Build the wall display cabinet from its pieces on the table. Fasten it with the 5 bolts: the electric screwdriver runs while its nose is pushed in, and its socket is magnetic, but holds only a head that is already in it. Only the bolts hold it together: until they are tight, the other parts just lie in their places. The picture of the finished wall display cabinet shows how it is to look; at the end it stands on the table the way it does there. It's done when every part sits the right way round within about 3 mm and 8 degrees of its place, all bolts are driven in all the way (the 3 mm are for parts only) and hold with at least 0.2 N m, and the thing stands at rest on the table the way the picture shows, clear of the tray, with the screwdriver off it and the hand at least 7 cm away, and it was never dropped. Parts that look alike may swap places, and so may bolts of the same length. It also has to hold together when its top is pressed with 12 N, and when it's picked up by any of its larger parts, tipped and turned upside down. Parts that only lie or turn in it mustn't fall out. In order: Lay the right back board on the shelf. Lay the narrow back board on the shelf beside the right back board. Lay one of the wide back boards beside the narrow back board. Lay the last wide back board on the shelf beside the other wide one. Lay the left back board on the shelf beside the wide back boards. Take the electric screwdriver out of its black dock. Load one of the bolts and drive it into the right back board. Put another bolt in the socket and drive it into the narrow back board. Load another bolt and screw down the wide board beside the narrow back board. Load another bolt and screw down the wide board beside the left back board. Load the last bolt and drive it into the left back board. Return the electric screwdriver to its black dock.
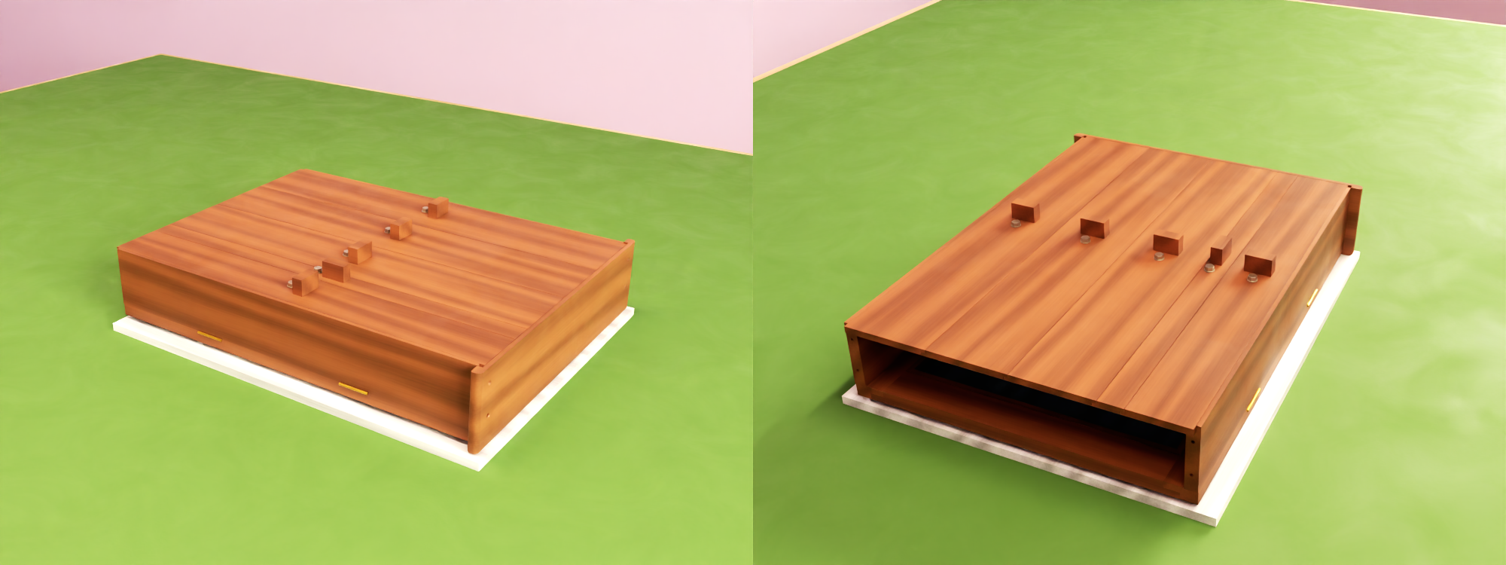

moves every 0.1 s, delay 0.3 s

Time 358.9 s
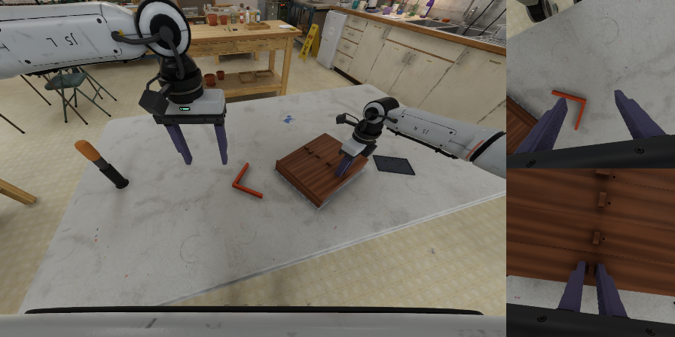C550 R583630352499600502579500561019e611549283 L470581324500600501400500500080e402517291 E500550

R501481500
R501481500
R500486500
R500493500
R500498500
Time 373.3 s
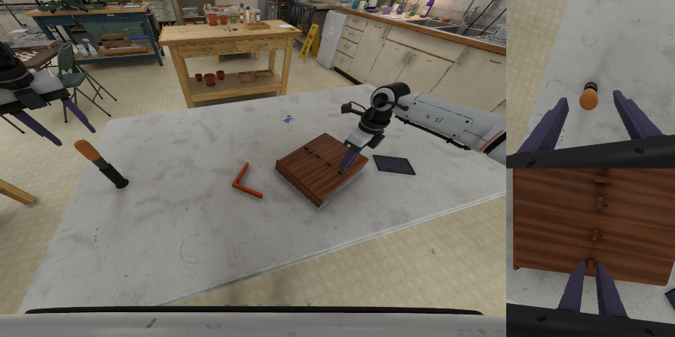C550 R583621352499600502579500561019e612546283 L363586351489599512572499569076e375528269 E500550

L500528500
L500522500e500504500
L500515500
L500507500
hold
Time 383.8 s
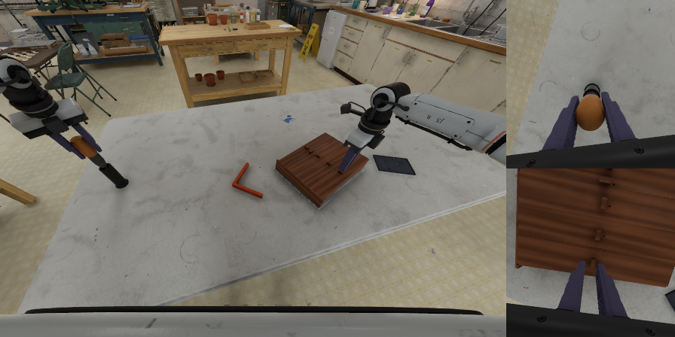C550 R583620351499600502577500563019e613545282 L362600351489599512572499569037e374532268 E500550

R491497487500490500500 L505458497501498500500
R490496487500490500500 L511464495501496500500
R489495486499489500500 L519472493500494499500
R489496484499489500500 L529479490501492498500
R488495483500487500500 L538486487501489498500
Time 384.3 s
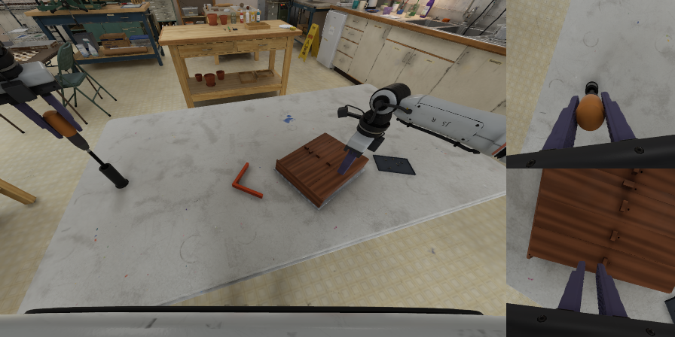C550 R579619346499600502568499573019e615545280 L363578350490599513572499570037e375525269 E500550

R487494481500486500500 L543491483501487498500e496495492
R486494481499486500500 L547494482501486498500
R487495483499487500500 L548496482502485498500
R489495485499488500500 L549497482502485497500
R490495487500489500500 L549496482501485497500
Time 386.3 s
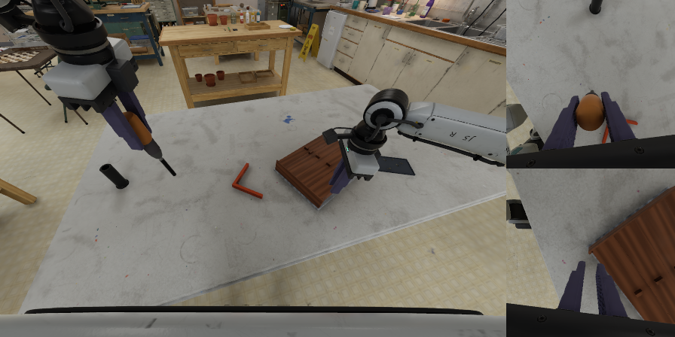C550 R562612323499600500513500599019e620542275 L436564324489599512503488599037e383514275 E500550

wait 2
R501500499 L501499500 B497500495
R505500496500501500500 L506499503500501500500 B489500484
R513499492500503500500 L514498506501503500500 B479501469
R521499487500505500500 L522497508501505500500 B470501456
R523499485500506500500 L525497509501506500500 B463502445
R521500486500506500500 L524499509500506500500 B457502436
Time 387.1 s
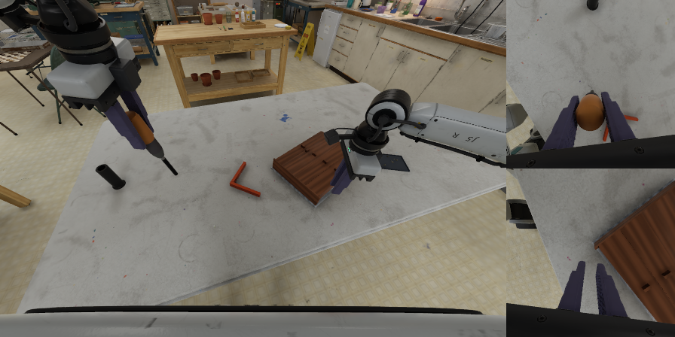C550 R564612322499600500514500599019e620542277 L438565325490599512504488599037e384514275 E500550

R518500488500505500500 L520499508500505500500 B453503430
R514499490500503500500 L515498505501503500500 B452503427
R508499493500502500500 L509498503501502500500 B452503428
B455503432
R496500502500499500500 L496500499 B459503439
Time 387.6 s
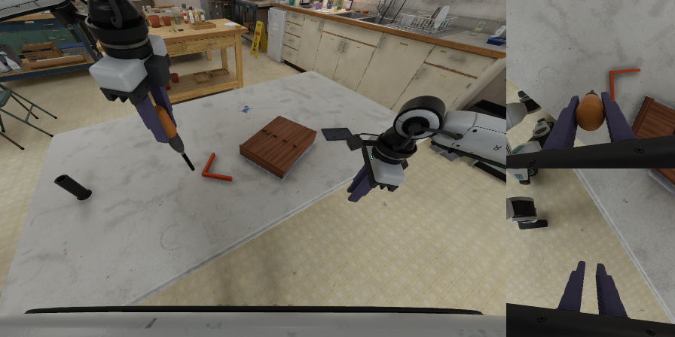C550 R575612316499600500524500597019e626541271 L449564330491599513514488598037e391513283 E500550

R491500506500498500500 L489500497501498499500 B466502448
R486500509500497499500 L484499495500496499500 B473501460
R483500512499496499500 L481499493500496500500 B483501473
R479500515499495500500 L477500491500495500500e484500484 B492500487
R479501515500494500500e486499521 L477500490499494500500 B503500493
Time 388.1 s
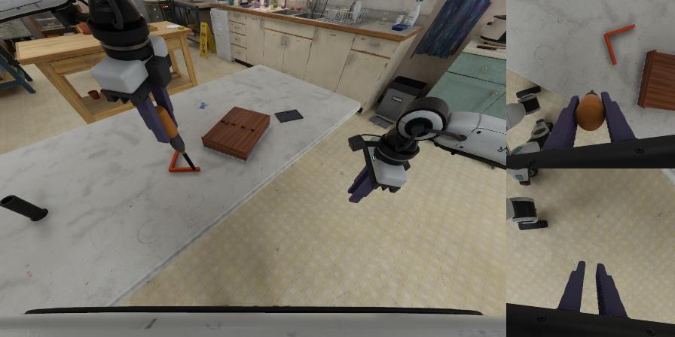C550 R574612316498600501523500597019e627542267 L448564330491599514513487598037e391513283 E500550

R485501509 L484500493499496500500 B513500488
R498500502 L498499500 B523499475
R510501495500502500500 L511499507499502500500 B531498463
R517501491500504501500 L519499510499505500500 B540498452
R517501489499505501500 L519500509500505501500 B548498443
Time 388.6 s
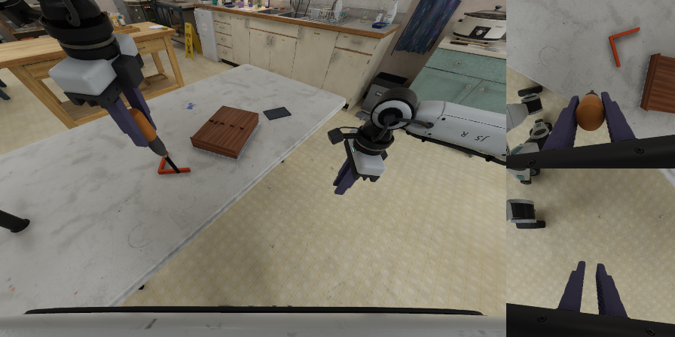C550 R565611322499600500515500599019e621541274 L439563325490599514505487599037e385513274 E500550

R514501490499505500500 L516500509501504500500 B554497436
R512501491500504500500 L514499508501504500500 B559496431
R511500492500503500500 L513498506501503500500 B563496426
R508500493500502500500 L511499504500503500500 B565496423
R506501495499502500500 L507500503500502500500 B566495422
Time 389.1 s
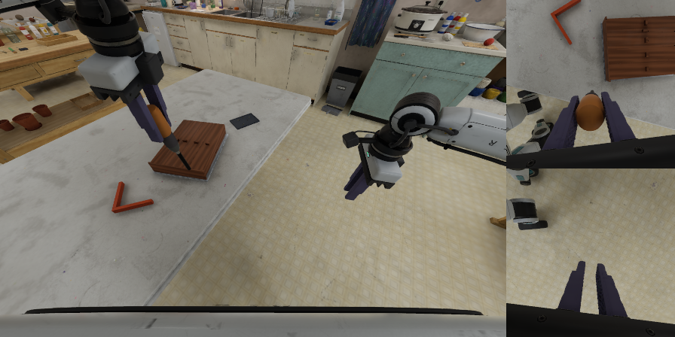C550 R572611317499600500523500597019e625540267 L446563329491599514513488598037e389512275 E500550

L504499501 B565495424
R502500499500500500500 B563495427
R498500501 L498498498 B559496431
R495499503500499500500 L494498497500499500500 B553497437
R493499505500498500500 L491499495500498500500 B546498445
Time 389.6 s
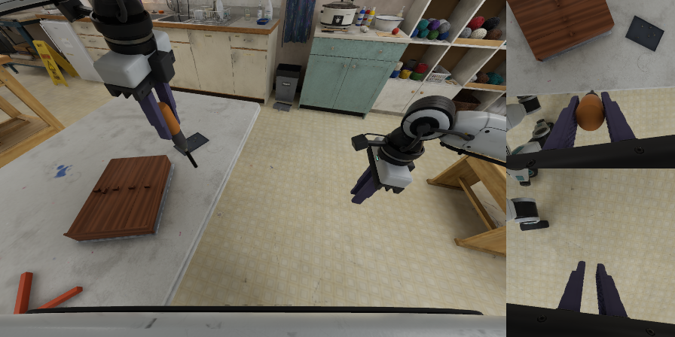C550 R575611314499600500526501597019e627540262 L450563331491599514516488598037e392511277 E500550

R491499507500497500500 L489499493501497500500 B539498454
R488500509500496500500 L487498492501496500500 B530499464
R486500509500495500500 L484498491500495500500 B521500475
R484499510501495499500 L481498489500495499500 B511500487
R482498510501495499500 L480498488500495499500e485500486 B503500498
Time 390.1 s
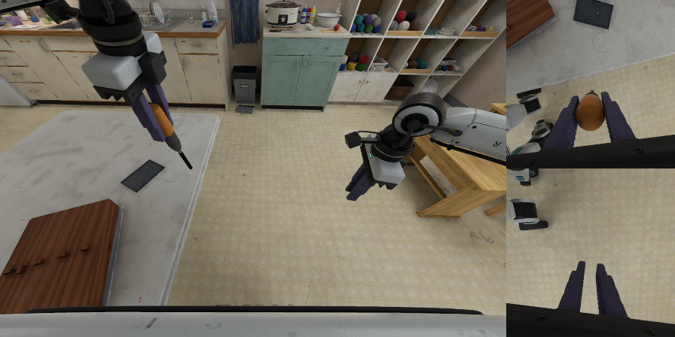C550 R572611317498600500522501597019e626540265 L446563329490599514513487598037e390512278 E500550

R482499510500495500500 L481498488500495500500 B501500508
R483500510500496500500 L483498489500496500500 B503500516
R484501510500496500500 L484500491500496500500 B506500523
R485500509501496500500 L485500492500496500500 B508500530
R486499507501496500500 L487499491500496500500 B509500538
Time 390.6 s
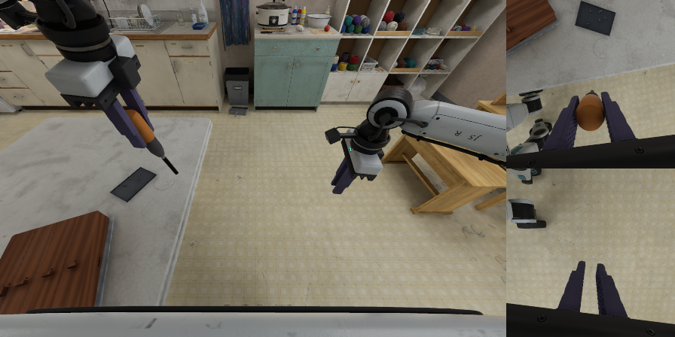C550 R563612323499600499513501599019e621541274 L436564324490599513503487599037e384513276 E500550

R486499507500497500500 L488498492499496500500 B510501545
R486500507500497500500 L488499492499497500500 B512501552
R487500506500497500500 L488499492500497500500 B513501558
R489500505500497500500 L489499492500497500500 B514501563
R490500504501497500500 L491498493500497501500 B515501568
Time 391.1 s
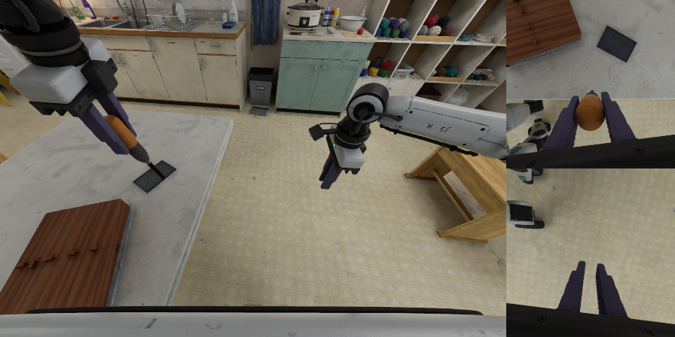C550 R555611327499600499506501600019e615542279 L429564319489599512496488599037e380515271 E500550

R491500504501497500500 L492499494 B516501572
R492500504 L493499495500498500500 B517501576
R493500503500498500500 L493499495 B518501579
R493499502 L494499495500498500500 B518501581
R495500502 L496499496 B518501582
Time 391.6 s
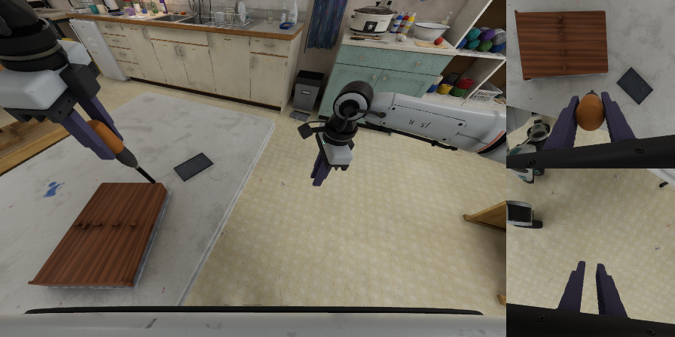C550 R549612330499600500501500600019e611542282 L424564315488599511492488599037e377517268 E500550

R497500501 L498499497 B518502583
R498500500501499500500 L499499498 B518502582
L499499500 B518501581
R501500500 L501499501 B518501579
R503500499500501501500 L503499501 B517501577
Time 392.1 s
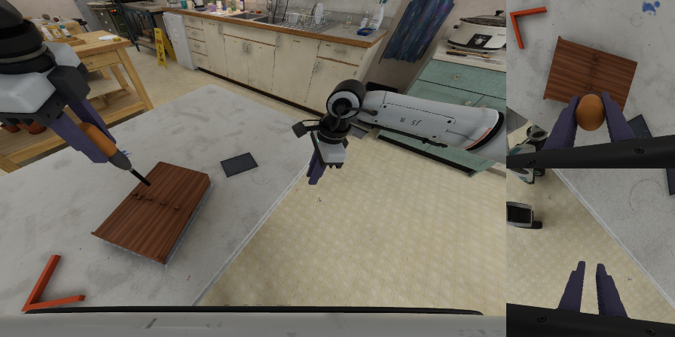C550 R546612331499600499499501600019e609542283 L421564313488599511489488599037e375518265 E500550

R504500498 L503499502 B516501574
R505499497500501500500 L504499503500501500500 B515501570
R506499497500502500500 L506499504500502500500 B515501565
R508500497500502500500 L507499505500502500500 B514501559
R510500496500502500500 L508498506500502500500 B512501553
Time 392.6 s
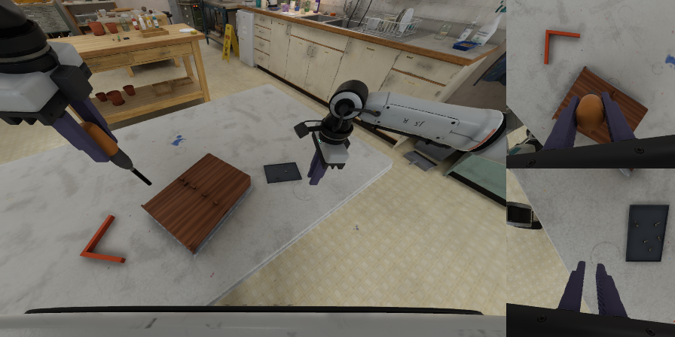C550 R547612330499600500500500600019e610543283 L422564314488599511490488599037e375518266 E500550

R510500495500503500500 L510498506500503500500 B510500547
R511500495500503500500 L510498506501503500500 B509500540
R512500495500503500500 L511499507501503500500 B507500533
R513500494501503500500 L512499508500503500500 B505500525
R512500493501503500500 L512499507500503500500e509494509 B504500518
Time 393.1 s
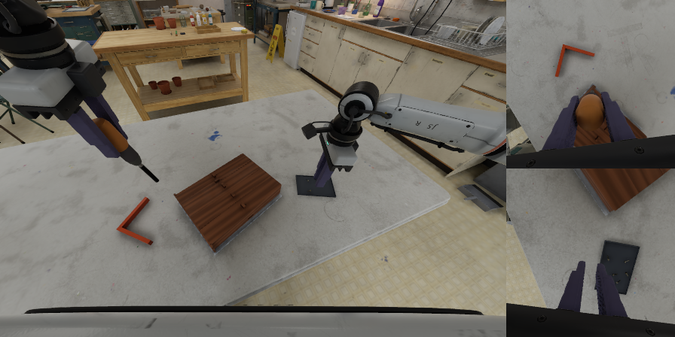C550 R552611328499600499504501600019e612542282 L427564317488599511494488599037e377517268 E500550

R513500493500503500500 L513498507500504500500 B503500510
R513500493499503500500 L513499508500504500500
R513500493500503500500 L513499507500503500500
R510499494500503500500 L510498504501502500500
L505498502
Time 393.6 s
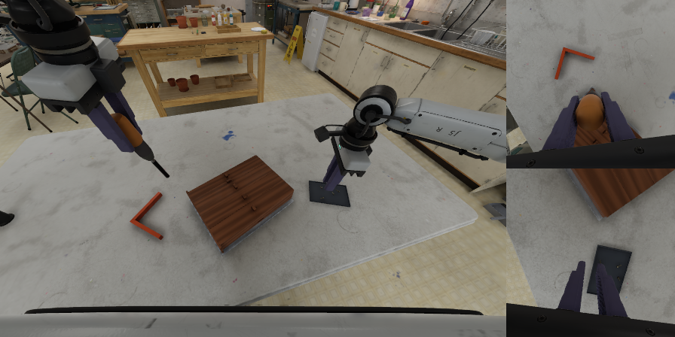C550 R559612325499600500510500600019e617542279 L433564322489599512501488599037e381514272 E500550

R501500499
L500500501
hold
hold
hold
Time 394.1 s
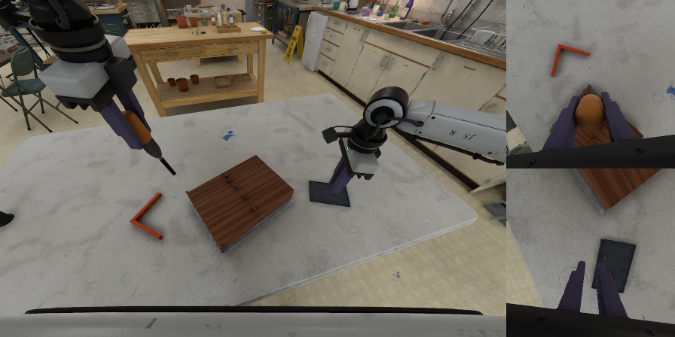C550 R562611323499600500513500599019e619542276 L436564324489599513503487599037e383514274 E500550

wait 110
R500500500500500500505
R501501500500498500500
R501502501500495500504
R503505504500490500500
R505508506501484500506
R507510507501478500500
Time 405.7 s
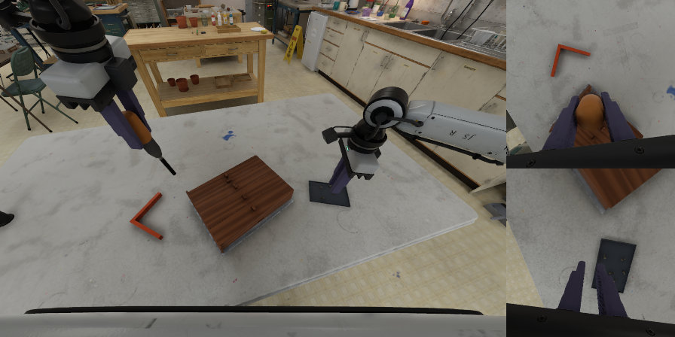C550 R562612323499600500512500599019e619542276 L436564324489599513503487599037e383514275 E500550

R508513508501474500508
R509515509501472500500
R510515509501470500500
R510515510501469499500
R508514511501469499504
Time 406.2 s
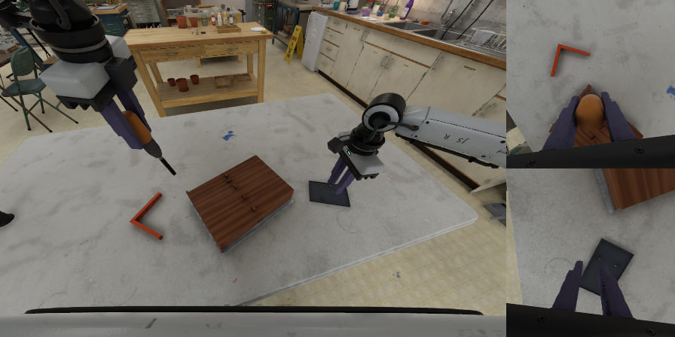C550 R565616327499600500478499598027e619544275 L436564324489599513503487599037e383514275 E500550

R508515513501468499500
R511516513501466499500
R511516512502467499500
R510515511502468499503
R510514510501469499500e498501502
